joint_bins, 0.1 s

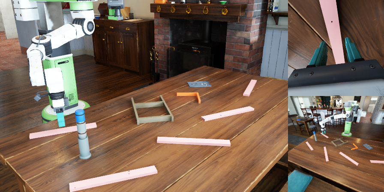R joints 76 82 -103 52 -88 75 92, 755 -448 54, 0 0 -100, -90 44 0, 47. Torso joints 380. Base. Camera 1872 -976 625, -67 65 -36, 70 71 -3

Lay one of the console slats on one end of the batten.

128 128 128 128 128 128 128 128 128 128 128 128
